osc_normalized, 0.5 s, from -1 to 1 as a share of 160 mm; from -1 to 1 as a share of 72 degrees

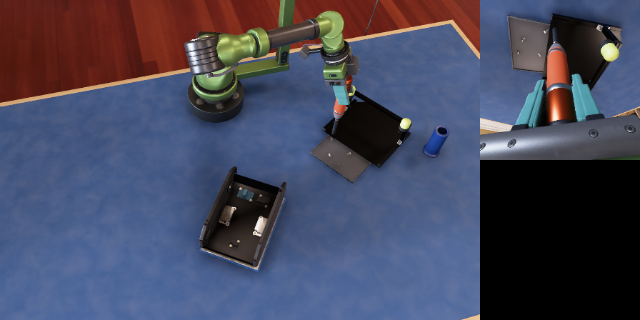R 217 305 175, 21 29 -94, -82 58 0, 35. Camera 962 -178 1086, -55 15 -82, 26 97 0

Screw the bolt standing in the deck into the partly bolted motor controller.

[-0.011, 0.001, 0.030, 0.000, 0.000, 0.000, 1.00]
